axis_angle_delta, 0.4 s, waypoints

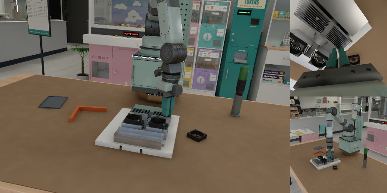R 377 93 83, 0 0 -100, -79 61 0, 11. Camera 1210 152 428, -93 -17 -33, -20 98 7

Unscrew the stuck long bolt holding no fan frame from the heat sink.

position: 0.0 0.0 0.0; rotation: 0.00 0.00 -1.00 46.7
